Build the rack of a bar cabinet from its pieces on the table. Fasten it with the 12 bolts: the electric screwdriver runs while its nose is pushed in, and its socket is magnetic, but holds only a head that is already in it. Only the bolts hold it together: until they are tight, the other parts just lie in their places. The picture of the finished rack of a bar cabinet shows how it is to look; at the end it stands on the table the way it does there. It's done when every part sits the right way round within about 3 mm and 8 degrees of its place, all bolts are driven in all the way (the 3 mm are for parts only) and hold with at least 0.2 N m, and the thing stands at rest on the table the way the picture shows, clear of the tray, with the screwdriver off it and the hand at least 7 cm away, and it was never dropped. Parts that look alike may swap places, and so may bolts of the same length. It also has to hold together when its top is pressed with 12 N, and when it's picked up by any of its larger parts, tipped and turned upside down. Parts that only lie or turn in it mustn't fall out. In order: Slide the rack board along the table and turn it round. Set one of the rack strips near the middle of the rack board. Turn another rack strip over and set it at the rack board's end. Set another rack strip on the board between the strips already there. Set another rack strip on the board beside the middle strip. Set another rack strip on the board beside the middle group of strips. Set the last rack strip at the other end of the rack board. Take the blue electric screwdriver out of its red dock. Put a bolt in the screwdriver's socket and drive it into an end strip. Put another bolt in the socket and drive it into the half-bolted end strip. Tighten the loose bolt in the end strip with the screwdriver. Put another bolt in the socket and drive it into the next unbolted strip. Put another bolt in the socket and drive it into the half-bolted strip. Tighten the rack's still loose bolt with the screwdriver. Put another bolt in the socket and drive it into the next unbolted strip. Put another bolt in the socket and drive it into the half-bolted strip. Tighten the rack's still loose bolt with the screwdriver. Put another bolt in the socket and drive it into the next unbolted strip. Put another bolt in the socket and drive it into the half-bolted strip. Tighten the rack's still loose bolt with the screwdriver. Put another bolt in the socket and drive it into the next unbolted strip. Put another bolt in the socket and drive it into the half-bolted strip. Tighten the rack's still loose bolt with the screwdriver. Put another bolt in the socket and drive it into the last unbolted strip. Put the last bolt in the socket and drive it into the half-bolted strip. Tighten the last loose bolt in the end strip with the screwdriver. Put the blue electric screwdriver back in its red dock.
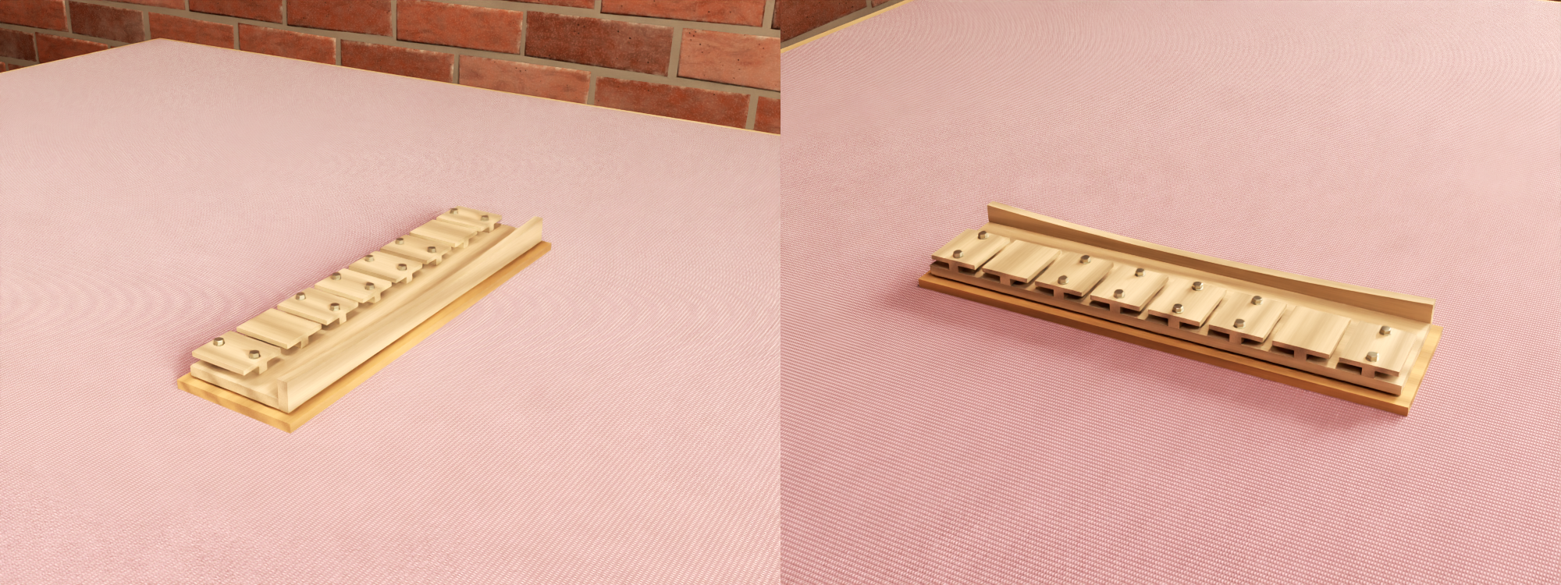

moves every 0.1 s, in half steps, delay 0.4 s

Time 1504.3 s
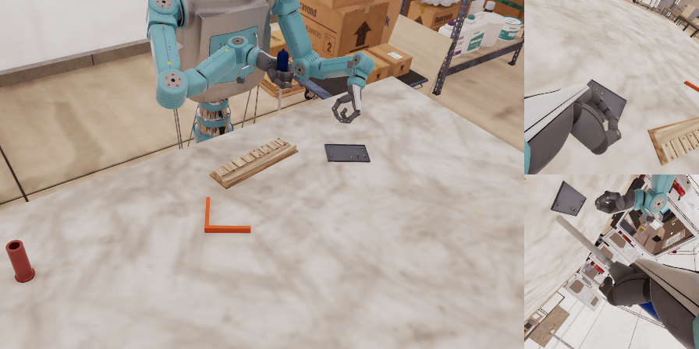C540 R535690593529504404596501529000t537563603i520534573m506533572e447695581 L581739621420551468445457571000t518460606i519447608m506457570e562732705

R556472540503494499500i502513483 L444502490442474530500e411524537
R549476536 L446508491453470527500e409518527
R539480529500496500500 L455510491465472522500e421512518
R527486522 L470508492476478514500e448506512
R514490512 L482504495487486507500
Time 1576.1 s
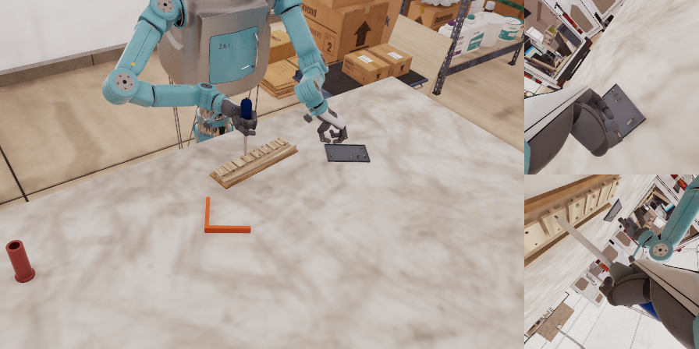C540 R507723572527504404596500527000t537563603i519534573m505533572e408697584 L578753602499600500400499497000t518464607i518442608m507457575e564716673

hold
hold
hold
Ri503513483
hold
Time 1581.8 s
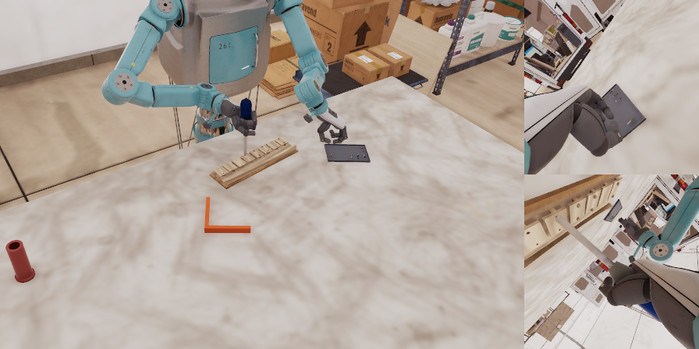C540 R507723572527504404596500527000t537563603i519534573m505533572e408697584 L578753602499600500400499497000t518464607i518442608m507457575e564716673

R524502506494500519500e536496488
R527504508494500524500
R531504510494500527500
R534506509493500528500
R532508509493500528500
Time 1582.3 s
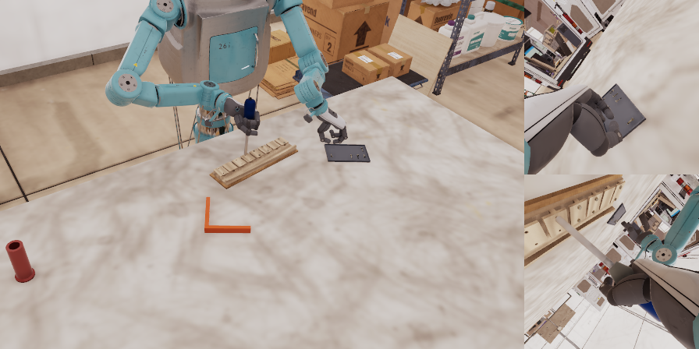C540 R510723573526504404596509527000t537563603i519534573m505533572e412697583 L578753602499600500400499497000t518464607i518442608m507457575e564716673

R530508508493500528500
R527508508493500526500
R524506506495500522500
R518504505496500516500
R510498503498500508500
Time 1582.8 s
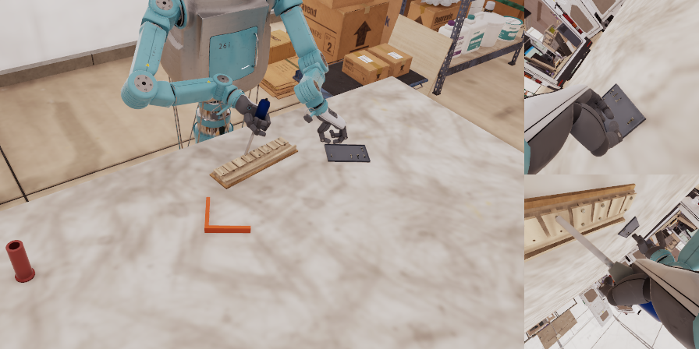C540 R518725575525504403591533525000t537563603i519534573m505533572e425696580 L578753602499600500400499497000t518464607i518442608m507457575e564716673

R500492500502500501500
R490484497505500491500
R481480494505500482500e468492496
R473482494506500476500
R468482491508500473500
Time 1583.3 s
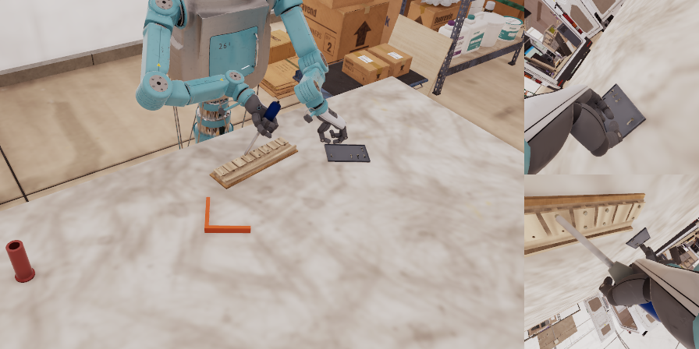C540 R523726577525503403584550523000t537563603i519534573m505533572e434696580 L578753602499600500400499497000t518464607i518442608m507457575e564716673

R465484490510500469500
R463486489509500466500i503512483
R465492490509500468500
R465494492508500473500
R472494493508500477500
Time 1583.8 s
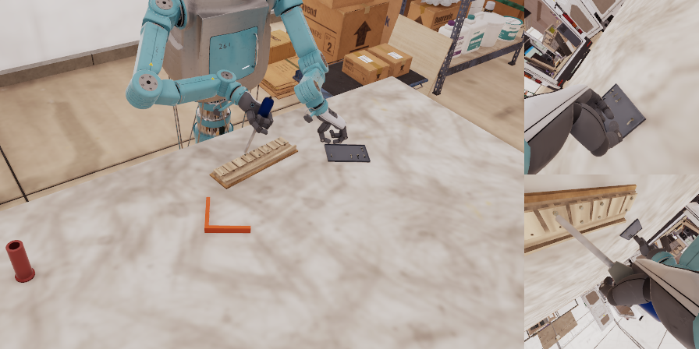C540 R518722576525503403591534525000t537563603i519534573m505533572e425695579 L578753602499600500400499497000t518464607i518442608m507457575e564716673

R478496495506500481500
R486500497502500488500e484496505
R492500498501500494500
R497498498
hold
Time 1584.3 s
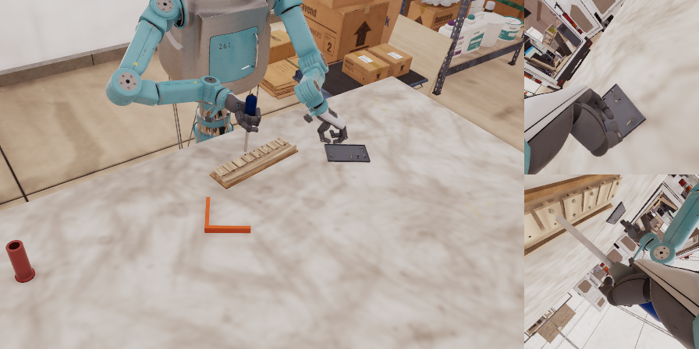C540 R509720573526504404596507526000t537563603i520534573m506533572e410696583 L578753602499600500400499497000t518464607i518442608m507457575e564716673

hold
hold
hold
hold
hold
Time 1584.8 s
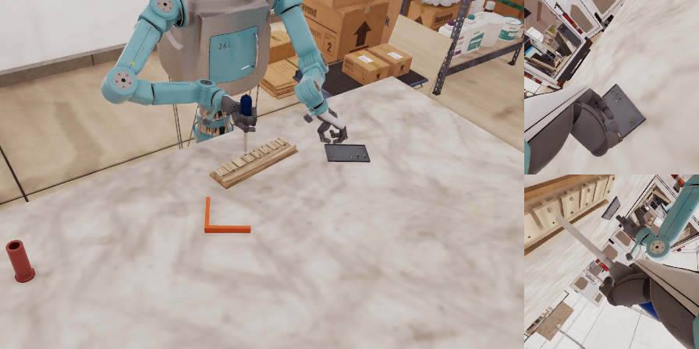C540 R507720572526503404596501526000t537563603i520534573m506533572e408695584 L578753602499600500400499497000t518464607i518442608m507457575e564716673

hold
hold
hold
hold
hold
hold
hold
hold
hold
hold
hold
hold
hold
Ri502513483
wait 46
Ri503512483
hold
hold
hold
hold
hold
hold
hold
hold
hold
hold
hold
hold
hold
hold
hold
hold
hold
hold
hold
hold
Ri502513483
hold
hold
hold
hold
hold
hold
hold
hold
hold
hold
hold
hold
hold
hold
hold
hold
hold
hold
hold
hold
hold
hold
hold
hold
hold
hold
hold
hold
L501504498
L502512497
L504522493
L505530491
L505534491
L505532491500498500500
L504526493
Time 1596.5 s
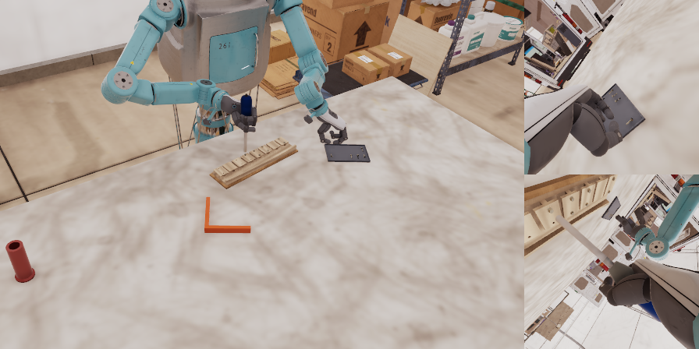C540 R507720572526503404596501526000t537563603i519534573m505533572e408695584 L578754601499600500400499497000t518464607i518442608m507457575e563716672

L502518497
L502512501
L502506501
L504504500
L506502501
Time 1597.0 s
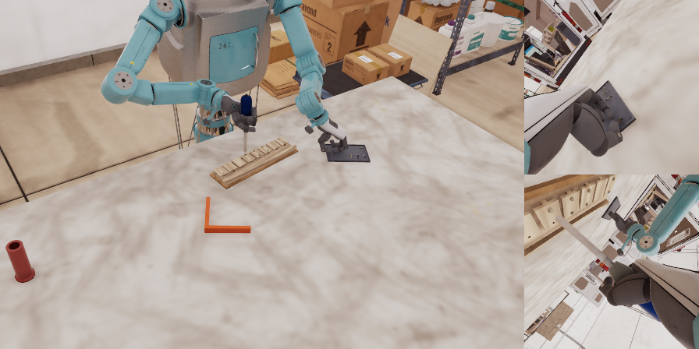C540 R507720572526503404596501526000t537563603i519534573m505533572e408695584 L579762599499600500400499496000t518464607i518442608m507457575e561716671

L508502502
L511502501
L511502501
Rm499511485 L509502500
L504502500
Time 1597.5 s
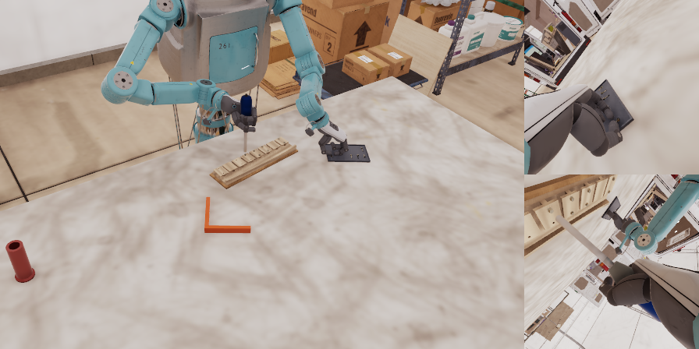C540 R507720572526503404596501526000t537563603i519534573m505533572e408695584 L580764599499600500400499496000t518464606i518442608m507457575e561717671

L503502499
Rm500511485
L500502500
hold
Li500499501
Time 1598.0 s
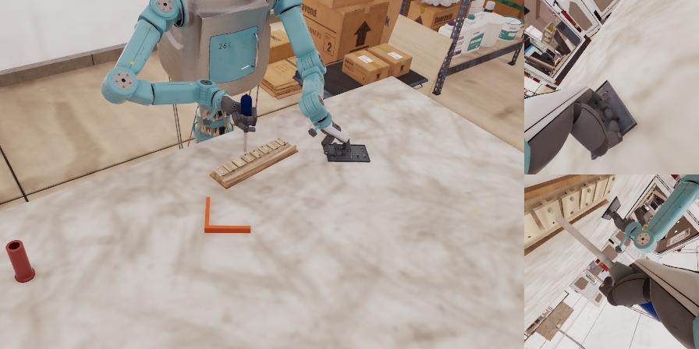C540 R507720572526503404596501526000t537563603i519534573m505533572e408695584 L582764599499600500400499496000t518464607i518442608m507457575e562716672

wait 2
Ri503512483m501511485 Lt500498500i500501501
Lt500495500i500504501
hold
Lt500496500i501505500
Lt500496500i501504500
Lt500499499i500502499m500500499
Rm500511485 Lt500498497i500503498m500500497
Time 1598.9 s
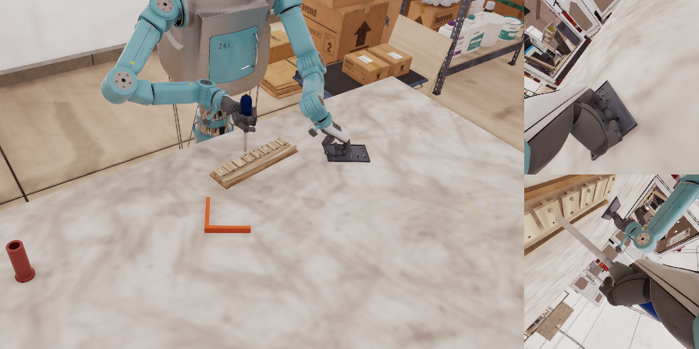C540 R507720572526503404596501526000t537563603i520534573m506533572e408695584 L583764599500600500400500496000t518462607i519443608m507457575e562716672

R500500500
Lm500500497
Lm500500497
Lt500497499m500500497
Lm500500497
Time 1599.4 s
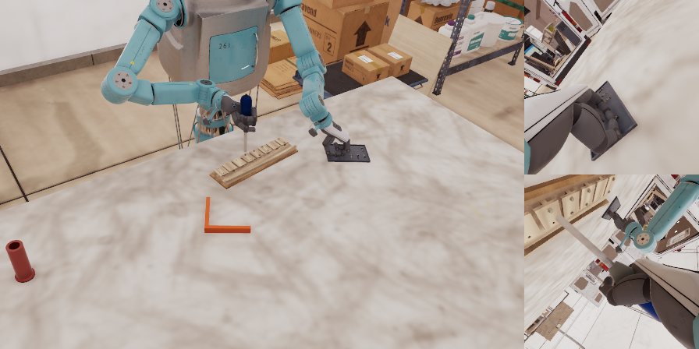C540 R507720572526503404596501526000t537563603i520534573m506533572e408695584 L583764599500600500400500496000t518460607i519447608m507457573e562716672

Lt500498499i500502499m500500497
L500498500
L500492500i500501500
L500486500m500500501
Rm499511485 L500484500t500499500e510492499
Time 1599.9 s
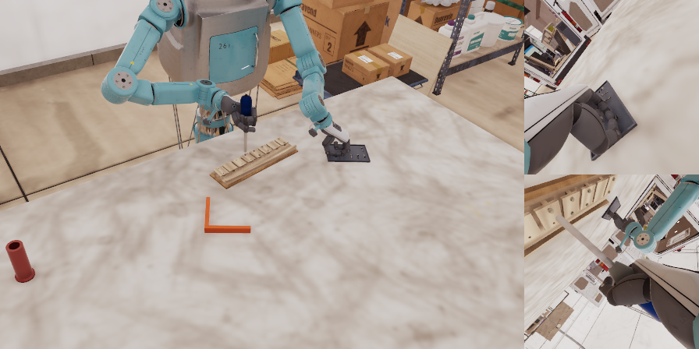C540 R507720572526503404596501526000t537563603i520534573m506533572e408695584 L583764599499600500400499496000t518460606i519447607m507456569e562716672

L500484500m499500502
L501488498
hold
Lm500500501
Rm500511485
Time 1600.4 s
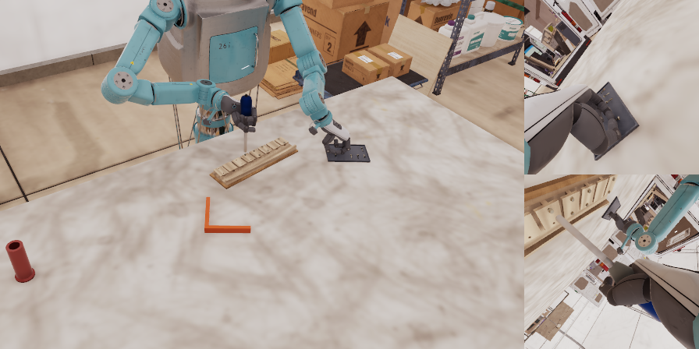C540 R507720572526503404596501526000t537563603i520534573m505533572e408695584 L583762599499600500400499496000t518460606i519447608m507456568e563716672

hold
hold
Ri502513483 Lm500500501
hold
hold
hold
Rm501511485
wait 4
Rm500511485
hold
hold
hold
R503492504 L499496502500504504500
R506482506 L500492504499510513500
R513468510 L500486504501516528500
R517454514 L497482505501524539500
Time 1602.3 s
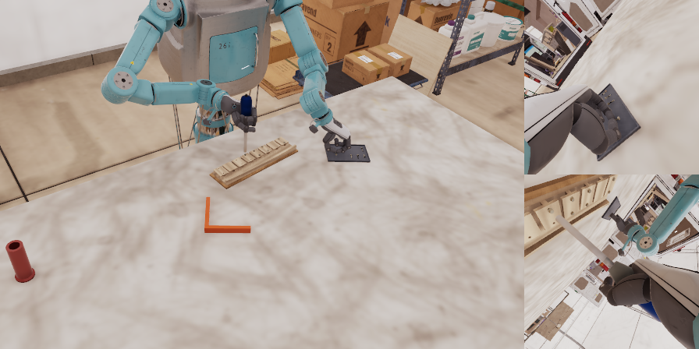C540 R507720572526503404596501526000t537563603i519534573m506533572e408695584 L583761599499600500400499496000t518460606i519447608m506457570e563715671

R523442517 L499476506498532549500e549484523
R526436519 L497472510495536559500
R531434522e549486481 L497466510488538562500
R534434526 L496466511482536561500
R539442529 L496468511474534559500
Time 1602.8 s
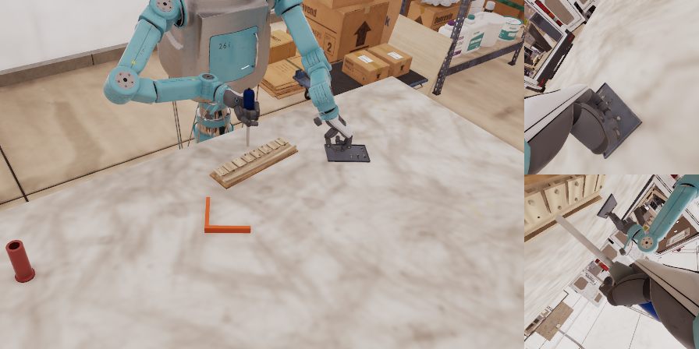C540 R509714574526503404596501527000t537563603i519534573m506533572e410695582 L582758600481598502402481508000t518460606i519447608m506457570e567715674

R545452534503498499500e574492491 L492468510467530559500
R550462537 L491468511462524557500
R557468538500498500500 L493466512457520554500
R559472542500496500500 L492468514451514551500
R558474544e584494510 L490468515446506548500
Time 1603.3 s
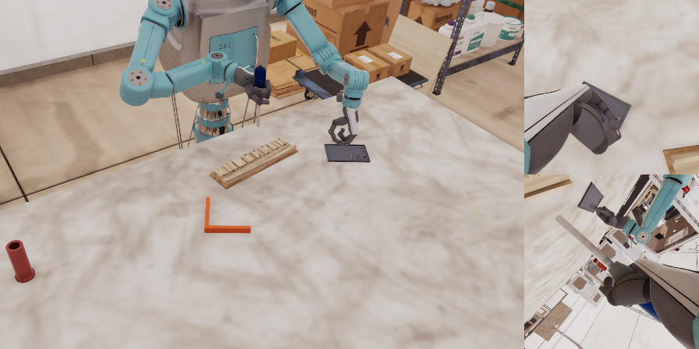C540 R518697580527504404596501527000t537563603i519534573m506533572e424692578 L578749602435576504433439543000t518460606i519447608m506457570e577713681

R558474544502496501500 L484468516442496543500
R558472544502496501500m499511485 L480470519441488540500
R558474544503496499500 L476478523442478534500
R560476545503496499500 L472484526442470530500e418568566
R560474545502496501500e571484525 L463494530443462524500e411564583
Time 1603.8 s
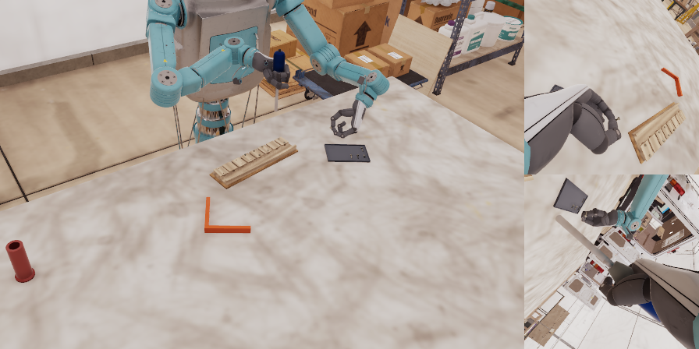C540 R532689591529503404596500529000t537563603i519534573m506533572e446692579 L575738605407537493472443577000t518460606i519447608m506457570e576718689

R561472543502494501500 L458500534448454519500e402552590
R554476539m500511485 L458504534457454515500e398538581
R543482533 L459506528465458513500e405524560
R530488524500496500500 L470508518476468510500e427512537
R521490516m501511485 L480506512485480506500
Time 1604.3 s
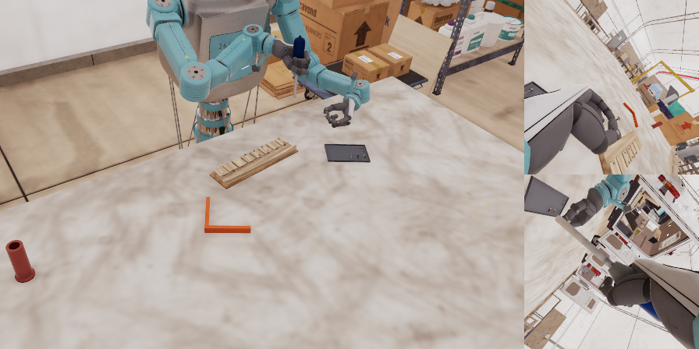C540 R548683603532504405595501532000t537563603i519534573m505533572e466689586 L569732610407498463464482592000t518460606i519447608m506457570e558734705

R510494508 L488502505494490503500
R503496504i503512483
hold
hold
hold
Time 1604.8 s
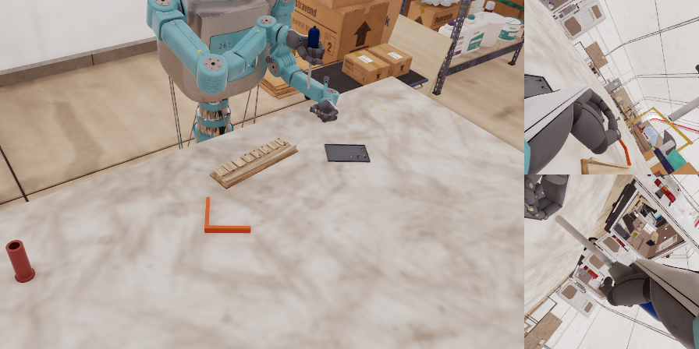C540 R559678611534504406594501534000t537563603i519534573m505533572e477686592 L561732616425477438436502577000t518460606i519447608m506457570e537740719

hold
hold
hold
Rm500511485
hold
hold
hold
hold
hold
Rm499511485
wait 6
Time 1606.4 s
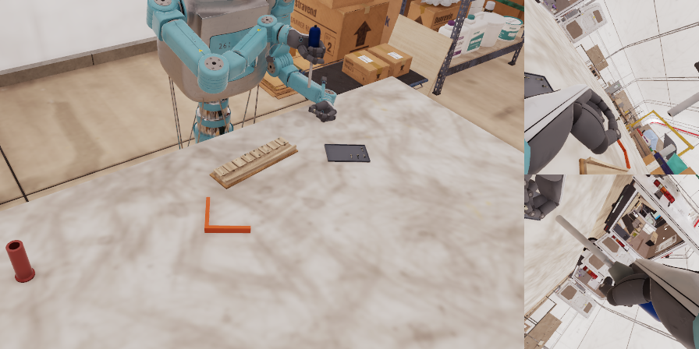C540 R559678611535504406594501535000t537563603i519534573m505533572e477686592 L561732616426476437435501576000t518460606i519447608m506457570e535740719

Rm500511485
hold
hold
hold
Ri502512483
hold
Rm501511485
hold
hold
hold
hold
hold
hold
hold
Rm500511485
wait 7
Rm499511485
hold
hold
hold
hold
hold
Rm500511486
hold
hold
Rm501511485
hold
hold
R501502498 Le509500505
R505506496502498501500 L500500500498502499500
R509512491502494501500 L500500500500506500500e521498507
R515518485502492501500 L500498500500508500500
R520524481502490501500 L500500500500510500500e534496505
R522528478502486501500 L498500499500514500500
R521530479502486501500 L500500500500514500500e537494500
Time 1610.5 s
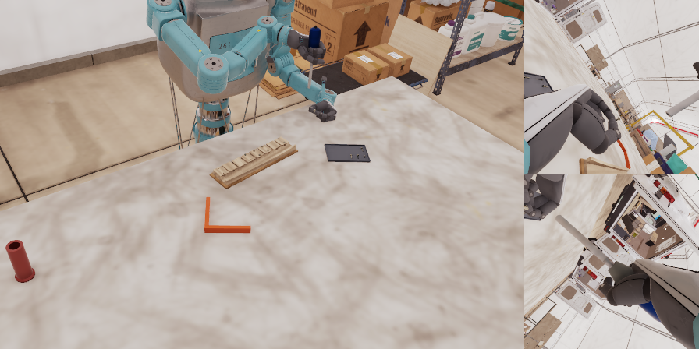C540 R560679611535504407594501535000t537563603i519534573m506533572e477686592 L561732616426476438435502576000t518460606i519447608m506457570e536740720

R518530480502488501500m500511485 L501500498500512500500
R515526485500490500500 L503500499500508500500e526494498
R509520491500492500500 L501500498500506500500
R503516495
R501514498502498501500 L500500500500502500500
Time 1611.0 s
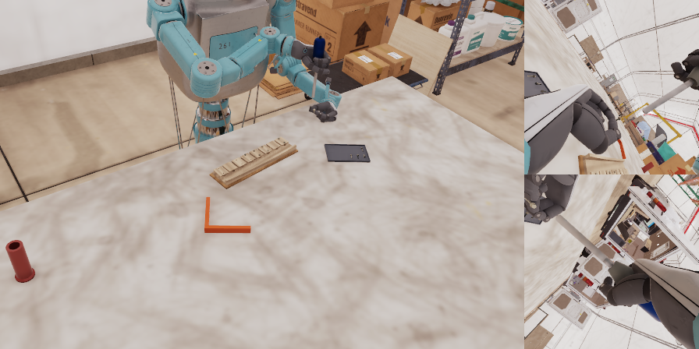C540 R565685606544504410590501544000t537563603i519534573m506533572e472689589 L561732616420476446444502582000t518460606i519447608m506457570e545739720

R500510500
R500506500
hold
R500500500m499511485
hold
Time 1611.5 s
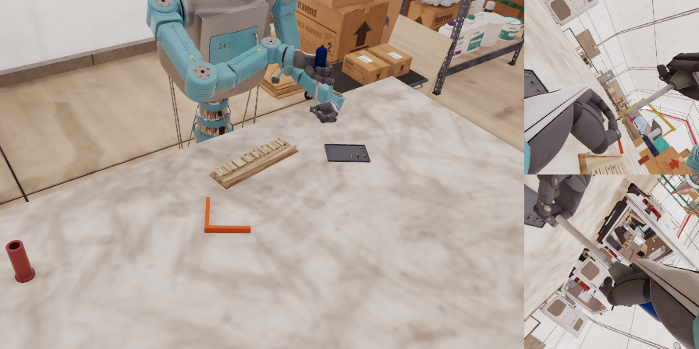C540 R568691604549504413587501549000t537563603i519534573m506533572e468691588 L561732616417476450448502585000t518460606i519447608m506457570e549738720

hold
hold
hold
hold
Rm500511485
hold
hold
hold
Rm501511485
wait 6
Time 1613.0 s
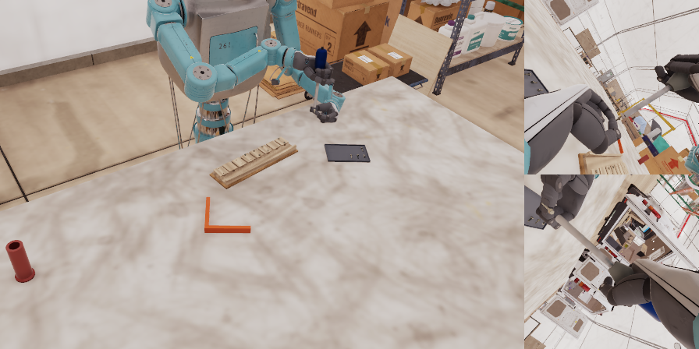C540 R568692604549504413587501549000t537563603i520534573m506533572e468692588 L561732616417476450448502585000t518460606i519447608m506457570e549738720

Rm500511485
hold
hold
hold
hold
hold
Ri503512483
hold
Rm499511485
hold
hold
hold
hold
hold
Rm500511485
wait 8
Rm501511485
hold
hold
hold
Ri502513483
Rm500511485
hold
hold
hold
hold
hold
Rm499511485
hold
hold
hold
hold
hold
Rm500511485
hold
hold
hold
hold
hold
Rm501511485
hold
hold
hold
hold
hold
Rm500511485 L499498502500498500500
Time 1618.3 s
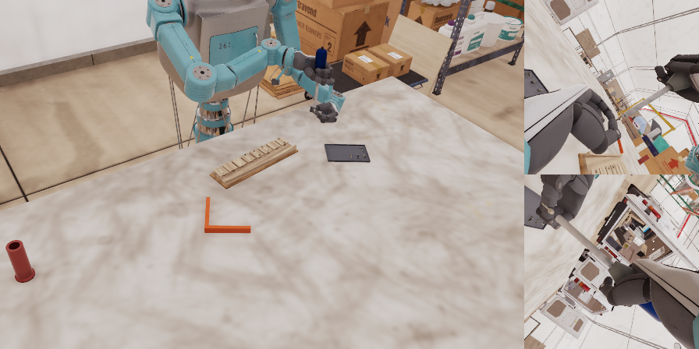C540 R568692604549504413587501549000t537563603i519534573m506533572e468692588 L561732616417476450448502585000t518460606i519447608m506457570e549738720

L499496502500496500500
L499492502500494500500
L500492500
L500494500
L500496500
L499496502
L499496502
L500496500
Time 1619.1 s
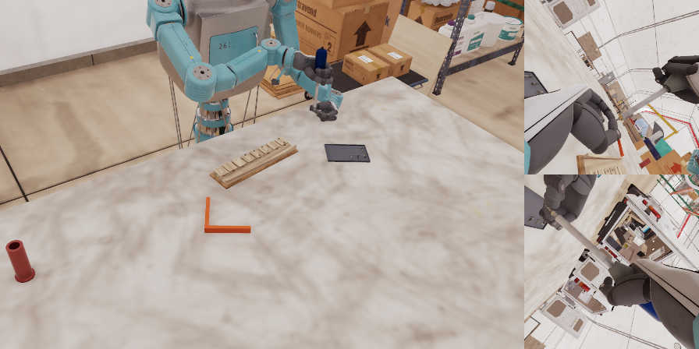C540 R568692604549504413587501549000t537563603i519534573m506533572e468692588 L561731616419476447445502584000t518460606i519447608m506457570e547738721

L500496500
Rm499511485
L500498500
L500498500
hold
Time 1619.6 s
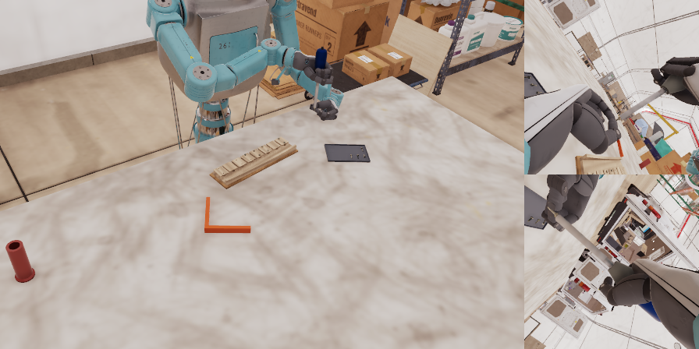C540 R568692604549504413587501549000t537563603i519534573m506533572e468692588 L561730616419476447445502584000t518460606i519447608m506457570e548738721

Rm500511485 L500498500
L500498500
hold
L500500500
L500504500
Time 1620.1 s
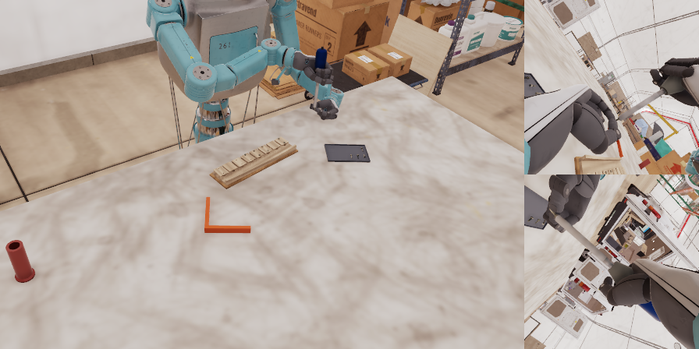C540 R568692604549504413587501549000t537563603i519534573m505533572e468692588 L561729616419476447445502584000t518460606i519447608m506457570e548738721

L500510500
L499512502
L499512502
Rm501511485 L500510500i500501499
L503508499
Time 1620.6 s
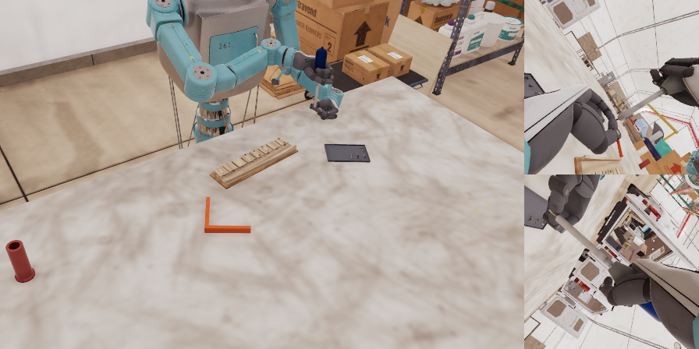C540 R568692604549504413587501549000t537563603i519534573m505533572e468692588 L561729616419476447445502584000t518460606i519447608m506457570e548738721

hold
Ri503512483
Rm500511485 Li500501500
hold
hold
